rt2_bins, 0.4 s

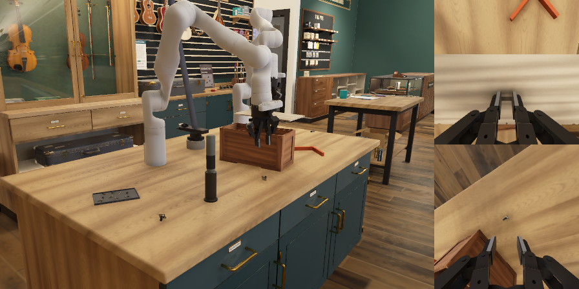R 562 -228 171, -3 18 -98, -45 -88 -15, 36. L 398 76 244, 0 3 -100, 100 -1 0, 17. Camera 1226 -1304 464, -62 75 -24, 77 64 1

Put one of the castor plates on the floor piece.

0 129 129 102 129 141 69 147 121 90 115 128 127 151 255
